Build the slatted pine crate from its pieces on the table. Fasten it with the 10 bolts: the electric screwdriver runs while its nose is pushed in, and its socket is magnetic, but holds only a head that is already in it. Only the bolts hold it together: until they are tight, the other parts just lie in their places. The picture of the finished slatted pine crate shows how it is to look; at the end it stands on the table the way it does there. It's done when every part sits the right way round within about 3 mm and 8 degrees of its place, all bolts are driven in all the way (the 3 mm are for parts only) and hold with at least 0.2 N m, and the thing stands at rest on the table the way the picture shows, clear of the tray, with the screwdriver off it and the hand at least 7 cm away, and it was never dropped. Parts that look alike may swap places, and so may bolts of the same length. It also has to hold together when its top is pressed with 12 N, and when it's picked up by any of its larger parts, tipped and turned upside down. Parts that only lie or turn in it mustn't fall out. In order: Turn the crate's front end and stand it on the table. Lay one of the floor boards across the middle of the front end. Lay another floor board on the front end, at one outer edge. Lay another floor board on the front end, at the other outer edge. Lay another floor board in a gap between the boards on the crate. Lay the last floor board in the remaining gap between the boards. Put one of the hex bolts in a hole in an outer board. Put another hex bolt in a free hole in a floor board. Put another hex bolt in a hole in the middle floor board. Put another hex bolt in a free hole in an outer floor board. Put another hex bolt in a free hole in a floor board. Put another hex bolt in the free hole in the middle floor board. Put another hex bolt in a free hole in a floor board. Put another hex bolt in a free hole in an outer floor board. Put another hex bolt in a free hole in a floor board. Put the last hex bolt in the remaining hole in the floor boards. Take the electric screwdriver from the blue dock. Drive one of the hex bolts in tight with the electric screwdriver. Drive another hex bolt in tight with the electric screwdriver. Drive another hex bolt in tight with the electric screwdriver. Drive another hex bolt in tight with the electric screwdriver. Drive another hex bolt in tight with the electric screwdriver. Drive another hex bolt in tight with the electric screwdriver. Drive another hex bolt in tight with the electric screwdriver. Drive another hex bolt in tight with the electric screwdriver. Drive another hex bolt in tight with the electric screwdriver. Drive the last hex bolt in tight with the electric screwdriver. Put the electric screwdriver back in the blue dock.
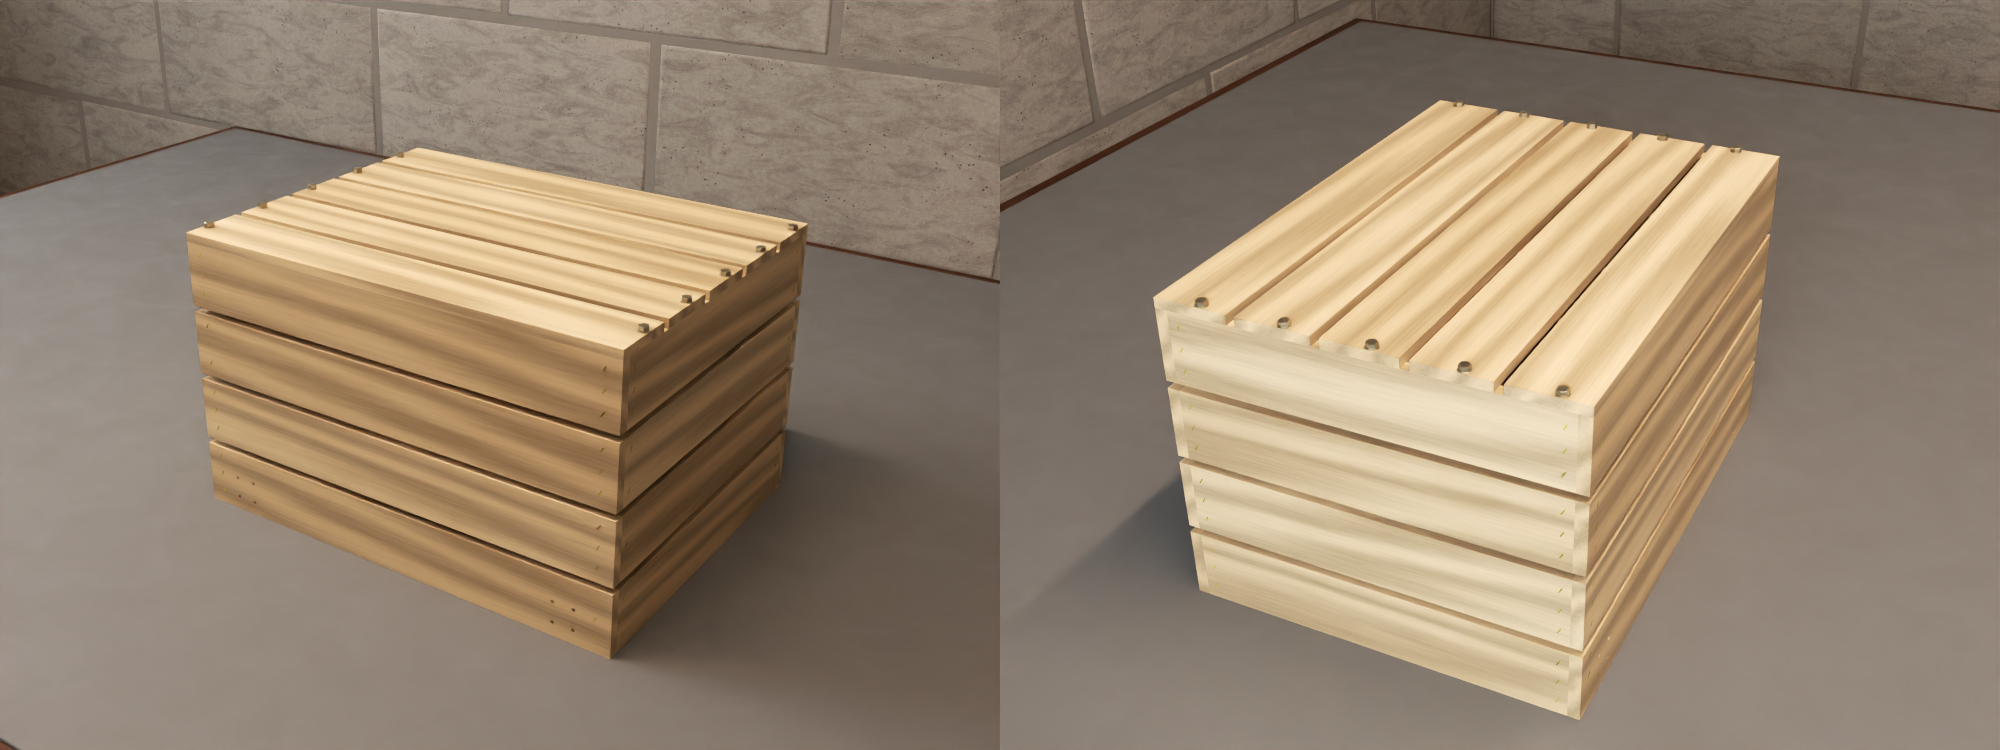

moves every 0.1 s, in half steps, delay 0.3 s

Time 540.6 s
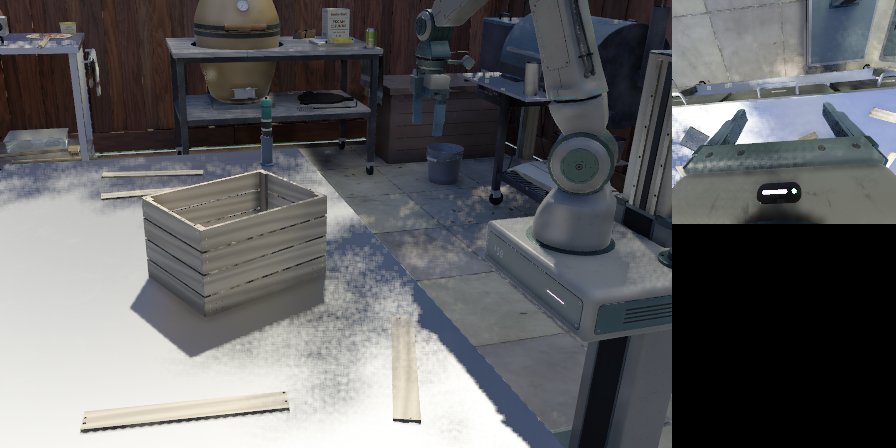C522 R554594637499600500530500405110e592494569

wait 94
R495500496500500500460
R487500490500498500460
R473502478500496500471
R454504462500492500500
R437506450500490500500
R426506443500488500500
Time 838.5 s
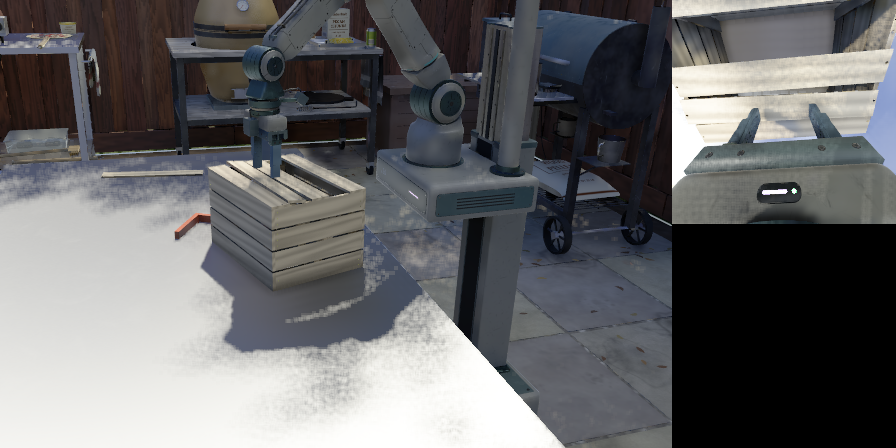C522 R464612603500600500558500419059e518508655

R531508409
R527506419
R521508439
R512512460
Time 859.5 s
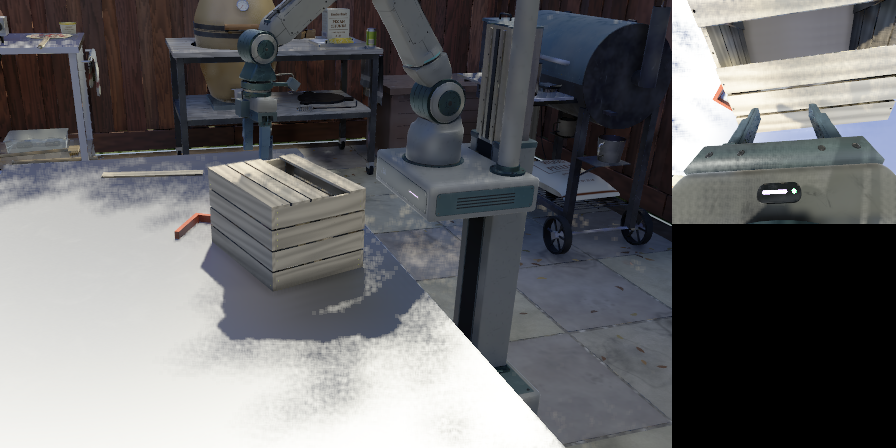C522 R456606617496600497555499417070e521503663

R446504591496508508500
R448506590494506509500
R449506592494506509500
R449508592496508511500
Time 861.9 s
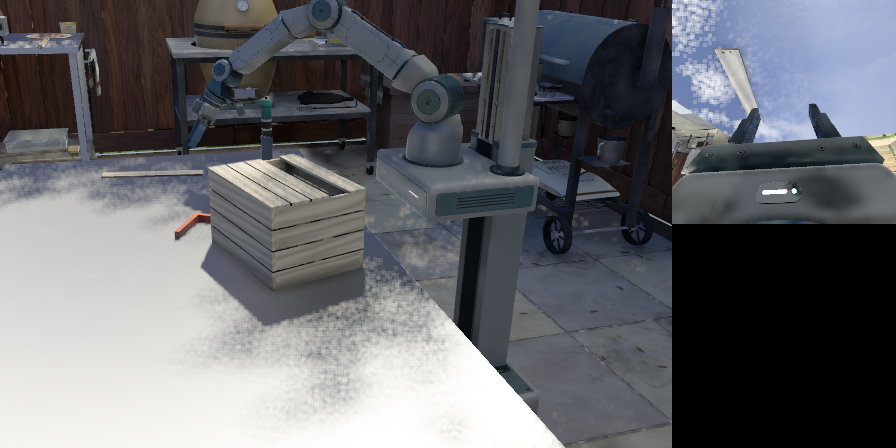C522 R390634737452587487525500403070e492539724

R472534552498504507500
R483532531
R491528512
R497520502501502502500
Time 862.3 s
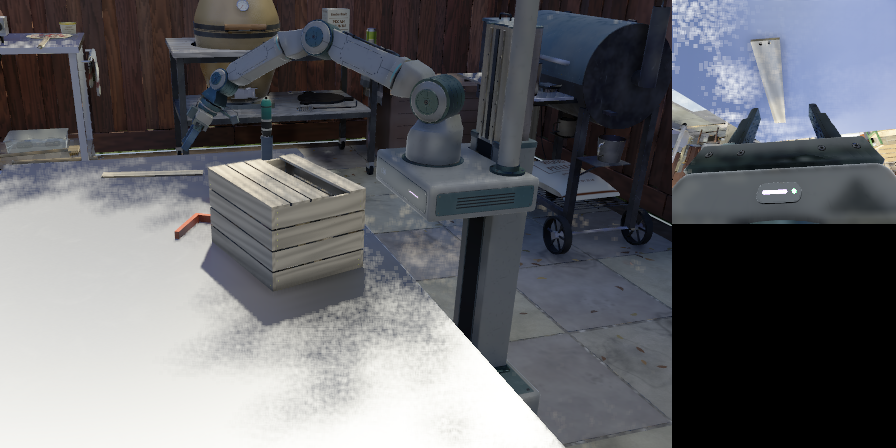C522 R381642755445583488520499402070e488558733

R500512500
R500508497
R499506498
hold
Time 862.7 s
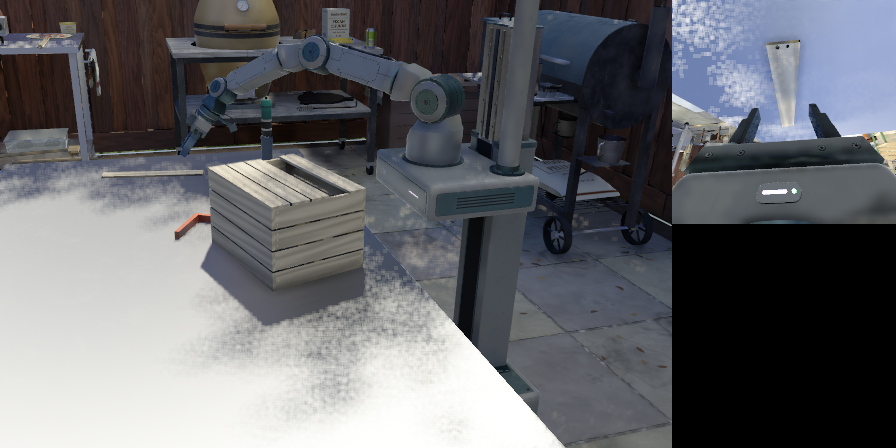C522 R379648760443582488519499402070e487566734

R500500500
hold
hold
hold
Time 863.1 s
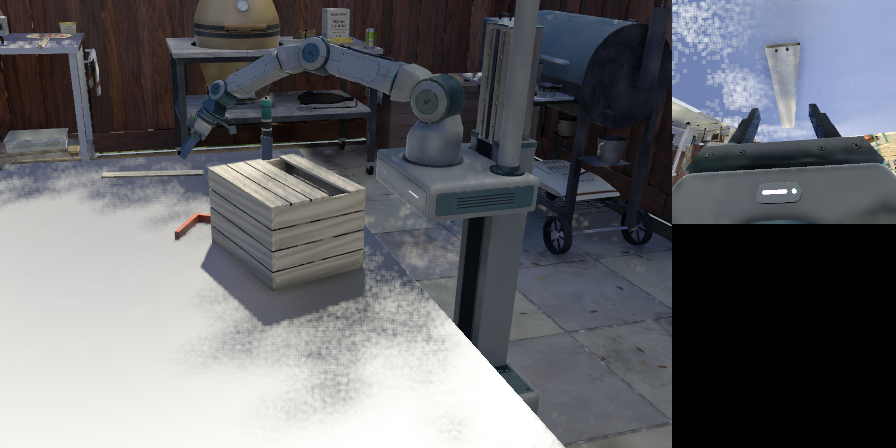C522 R379649759443582489519499402070e487567734

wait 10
R500506500500500500492
R500516497
R499532496
R498546494
R500552493
R499542496
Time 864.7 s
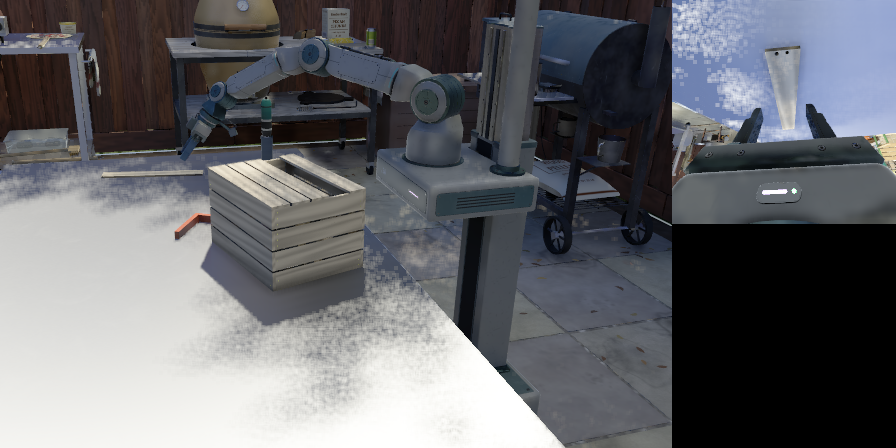C522 R379651759443582489518500402062e487568734

R500530497
R500518500500502500500
R500512500
R500506500
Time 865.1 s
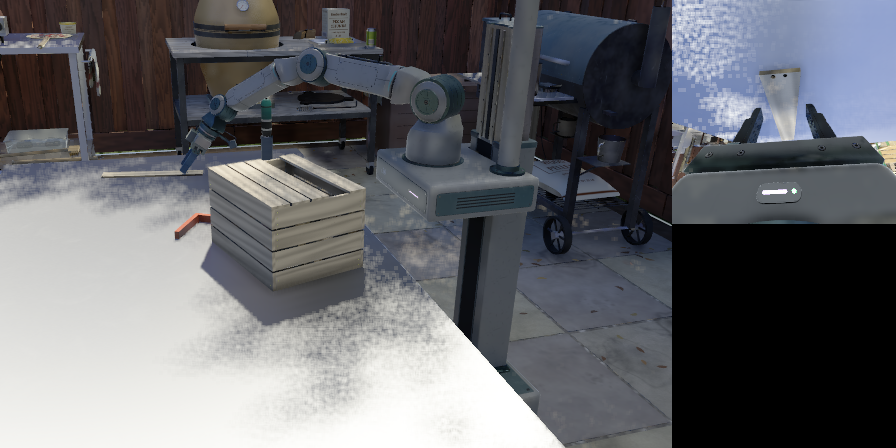C522 R378660758443582489519499402062e485575734

hold
R500502500500500500460
R498502501500500500460
R499502498500500500460
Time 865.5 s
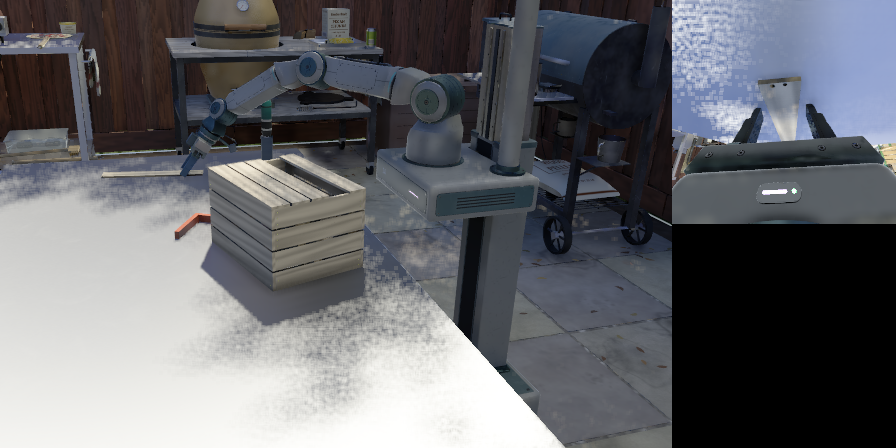C522 R378663758443582489518499402062e485577734

R499502498500500500490
R499502498498500501490
R499502498498500501490
hold
hold
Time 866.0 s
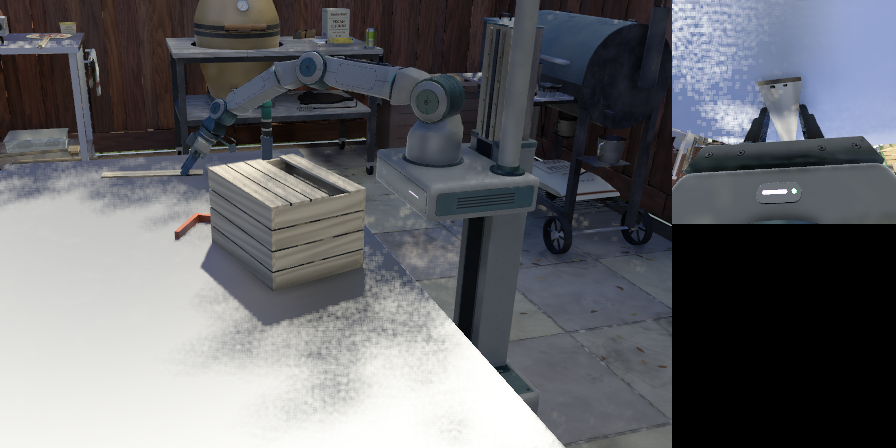C522 R378663758443582490518500402042e485577734

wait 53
R499500498
R499490498
R499476496
R499454486499500498500
R499440468499500496500
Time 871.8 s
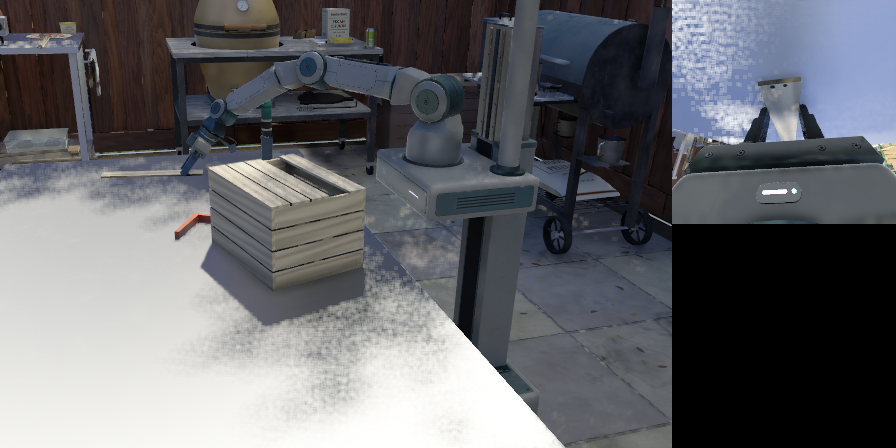C522 R378663758443581489517499402042e485577734

R496436442497500492500
R497438420494500489500
R496438412494500489500
R496438410496500488500
